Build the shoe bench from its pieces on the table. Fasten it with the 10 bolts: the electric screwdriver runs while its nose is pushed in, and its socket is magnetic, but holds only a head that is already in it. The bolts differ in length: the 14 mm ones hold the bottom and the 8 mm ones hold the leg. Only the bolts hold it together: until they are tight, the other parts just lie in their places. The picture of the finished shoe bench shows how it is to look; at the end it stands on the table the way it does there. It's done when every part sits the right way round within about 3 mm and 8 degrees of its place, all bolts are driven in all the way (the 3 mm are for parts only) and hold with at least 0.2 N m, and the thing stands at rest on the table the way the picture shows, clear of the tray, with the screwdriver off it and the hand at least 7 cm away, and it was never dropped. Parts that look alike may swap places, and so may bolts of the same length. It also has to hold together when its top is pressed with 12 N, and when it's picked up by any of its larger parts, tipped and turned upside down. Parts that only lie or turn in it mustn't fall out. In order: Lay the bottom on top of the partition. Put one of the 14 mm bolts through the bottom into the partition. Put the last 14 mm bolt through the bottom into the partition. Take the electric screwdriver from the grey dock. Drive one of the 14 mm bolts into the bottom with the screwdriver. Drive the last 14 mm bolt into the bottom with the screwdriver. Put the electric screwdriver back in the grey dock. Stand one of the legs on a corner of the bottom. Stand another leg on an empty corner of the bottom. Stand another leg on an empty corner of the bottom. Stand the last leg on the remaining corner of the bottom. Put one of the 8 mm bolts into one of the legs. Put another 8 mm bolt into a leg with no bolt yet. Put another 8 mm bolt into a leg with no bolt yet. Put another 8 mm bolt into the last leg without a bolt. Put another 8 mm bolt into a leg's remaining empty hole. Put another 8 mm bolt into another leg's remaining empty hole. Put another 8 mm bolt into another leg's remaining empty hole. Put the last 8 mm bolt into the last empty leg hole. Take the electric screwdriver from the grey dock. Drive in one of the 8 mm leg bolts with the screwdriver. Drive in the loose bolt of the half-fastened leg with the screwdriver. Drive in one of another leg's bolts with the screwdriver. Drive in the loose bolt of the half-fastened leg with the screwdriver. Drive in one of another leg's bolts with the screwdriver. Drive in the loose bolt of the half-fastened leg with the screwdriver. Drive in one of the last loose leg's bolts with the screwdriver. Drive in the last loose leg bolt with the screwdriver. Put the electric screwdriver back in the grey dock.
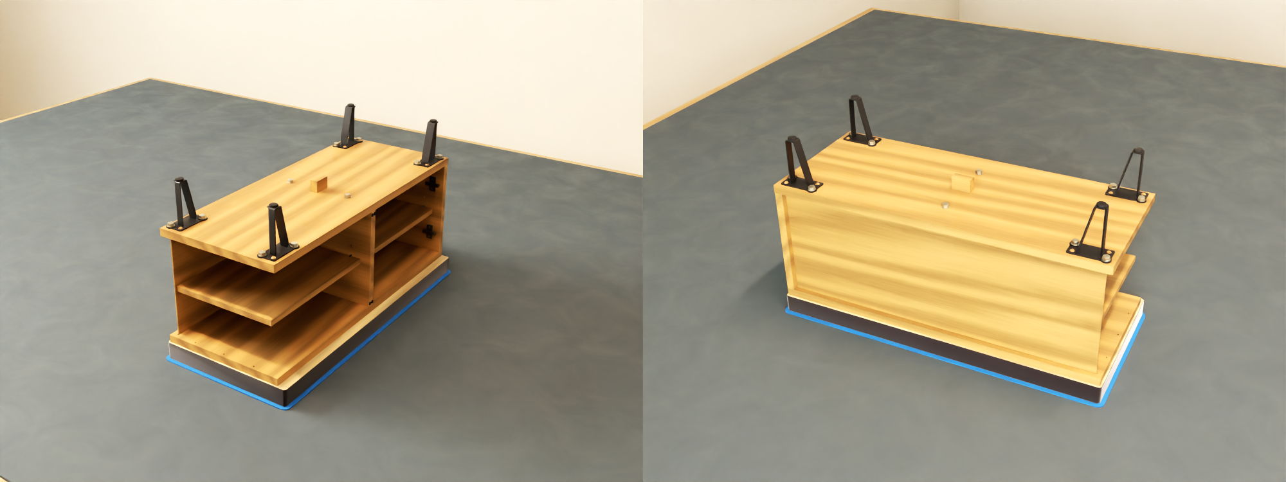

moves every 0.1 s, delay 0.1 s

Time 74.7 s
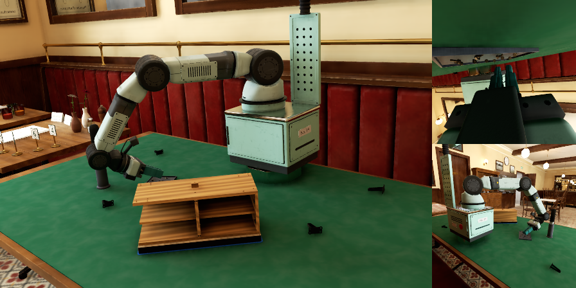C517 R442630607577548541453500588010e448538589

R499505500
R500504500
R500504500
R499505500
R499505500
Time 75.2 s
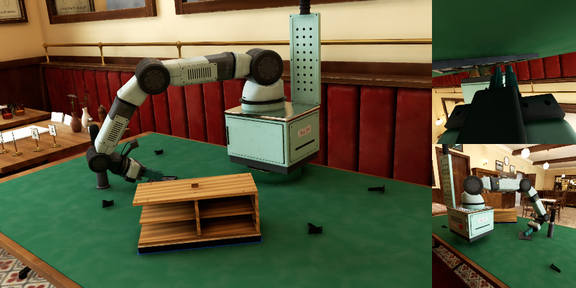C517 R442632607577548541453500588010e448541589

R500503500
hold
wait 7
R500501500
R500503500
R500503500
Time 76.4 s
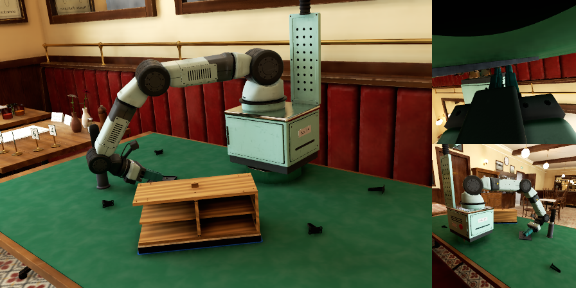C517 R442633607577548541453500588010e448542589

R500503500
R500503500
R500500500
hold
hold
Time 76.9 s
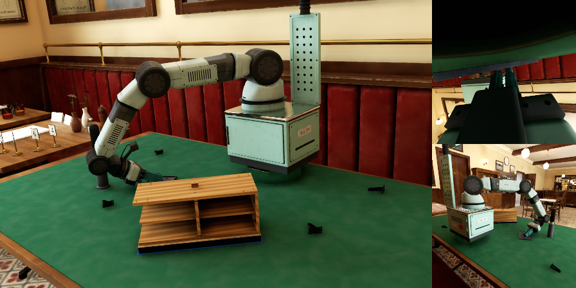C517 R442634607578548541453500588010e448543589

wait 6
R500500500500500500497
R501500500
hold
R500500500500500500497
hold
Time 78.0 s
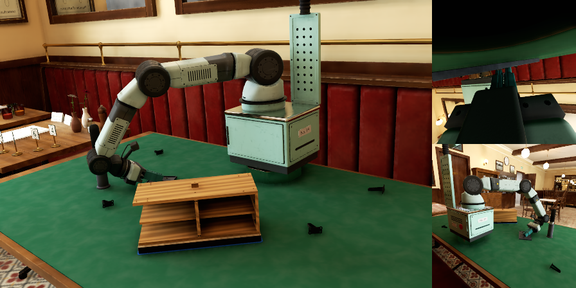C517 R442634607577548541453500588006e448542589

hold
hold
hold
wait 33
R500499500
R500491499499500501500
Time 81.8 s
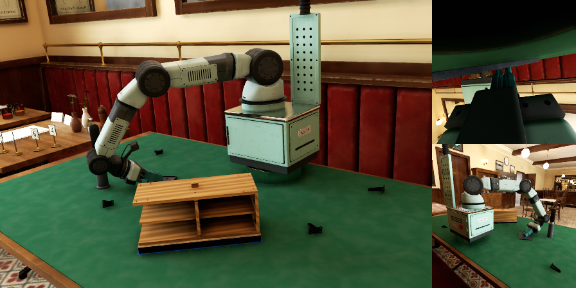C517 R442634607577548541453500588006e448542589

R500482494498498503500
R500476480496495507500
R501475465494491512500
R502474456491488516500
R503475453489487517500
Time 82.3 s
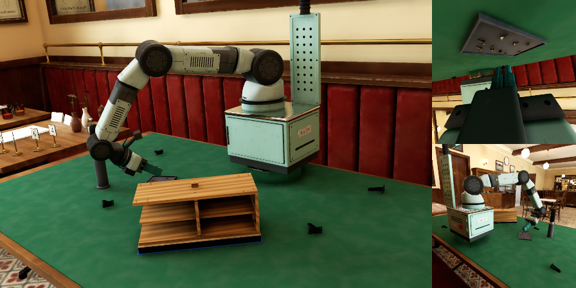C517 R443622595563564544443500582006e454520581

R504477451488488517500
R506479451488488516500
R509479449486487516500
R511480450485487516500
R514480450484487516500
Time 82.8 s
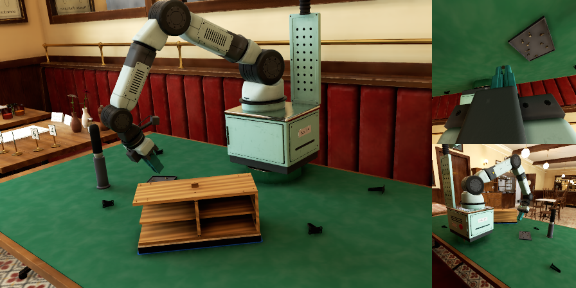C517 R448611568531588535425500566006e471493573

R516480450483487515500
R518480450482487514500
R520480450481487514500
R522479453481487513500
R525478454480487512500
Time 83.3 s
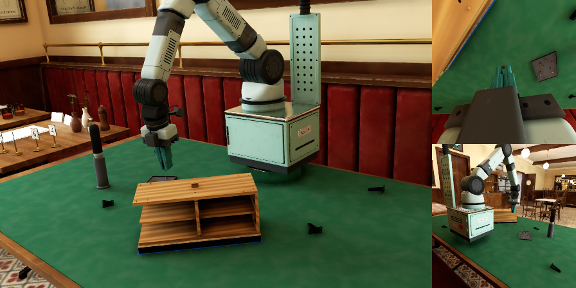C517 R460600543502600506411499546006e490474575

R526480456480488511500
R526481457480488510500
R521486467484491508500
R516492477488494506500
R508497489493497503500
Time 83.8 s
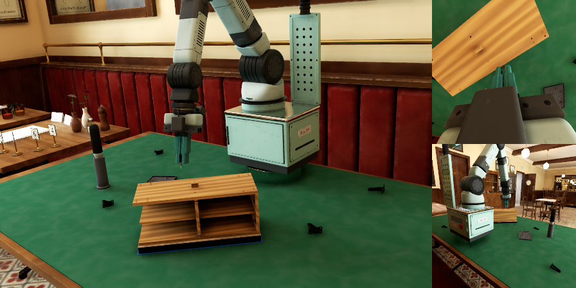C517 R473592524488596473405497530006e500466578

R503499496
hold
hold
hold
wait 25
R502503499
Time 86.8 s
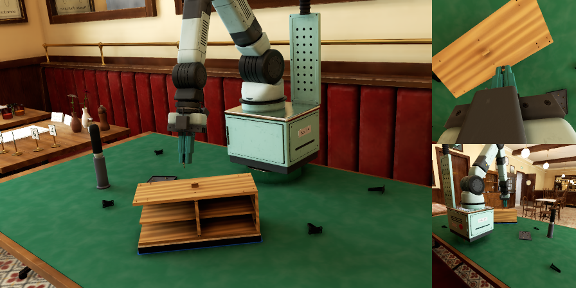C517 R474591523488595471404497529006e500466579

R507507497
R512512495
R514514494
R511515495
R506515496
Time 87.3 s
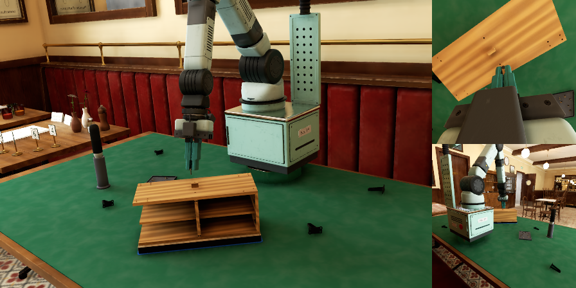C517 R479597521488595471404497529006e502469572

R502511497
R500506499
R500503500
R500502500
R500502500
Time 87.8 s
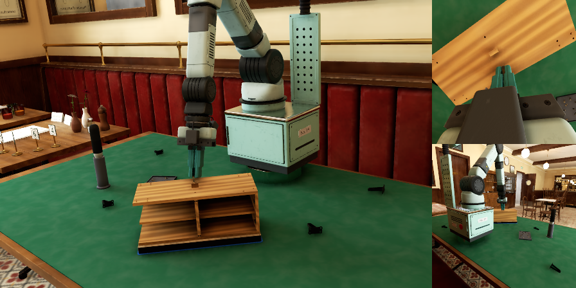C517 R480601520488595471404497529006e501471569

R500502500
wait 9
R500503500
R500503499
R500503498
hold
R501503499
R502503500
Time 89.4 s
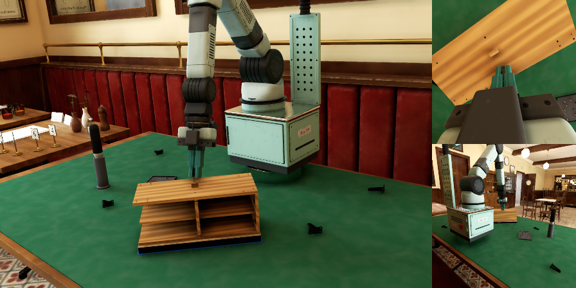C517 R479601520488595471404497529006e502471569

hold
R503503501
R502503502
R501503503
hold
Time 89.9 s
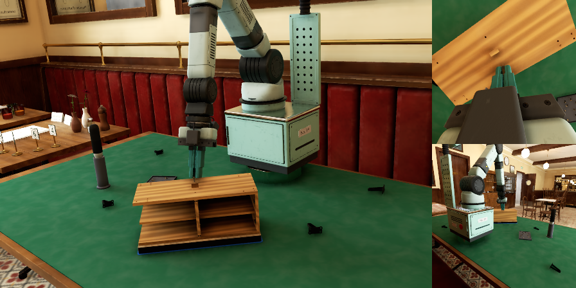C517 R480601520487595470404497529006e502471569

R500502503
R499502503
R498502502
R497502501
R497502500
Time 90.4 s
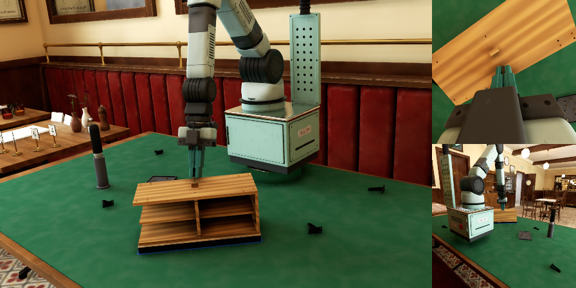C517 R480601521488595470404497529006e501471569

R498502499
R499502498
R500502499
R500502500
R501502501
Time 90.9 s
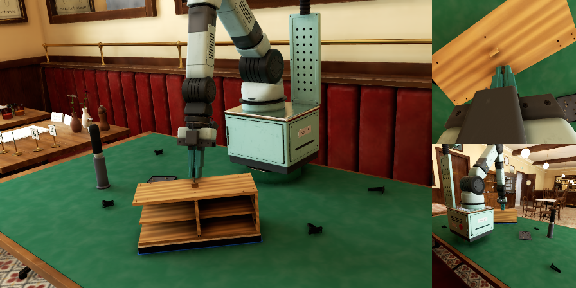C517 R480601520488595471404497529006e501471569

hold
hold
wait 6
R499502500
R499502499
R500502499
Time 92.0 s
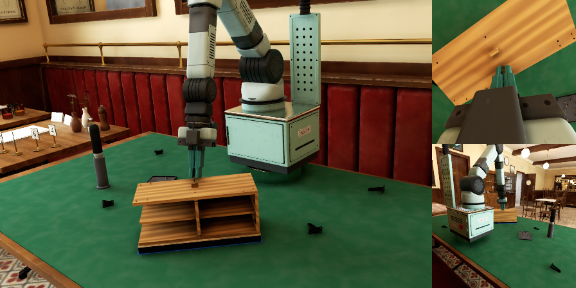C517 R480601520488595470404497529006e501471569

R501502499
R502502499
R502502500
R502502501
R503502502
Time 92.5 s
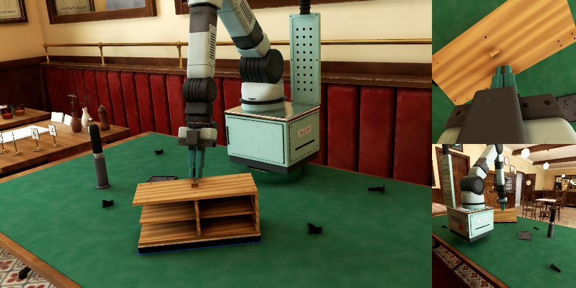C517 R480601520488595470404497529006e502471568

R502502502
R500502502
R499502502
R498502503
R498502502
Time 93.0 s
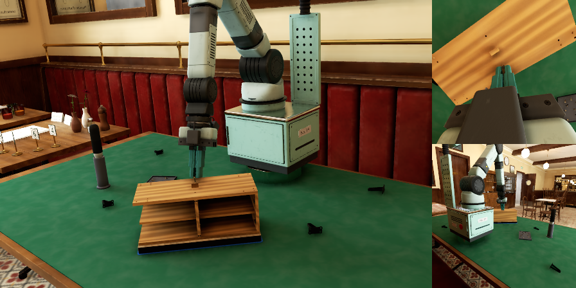C517 R480601521488595470404497529006e501471569

R498502501
R497502500
R497502499
R498502498
hold
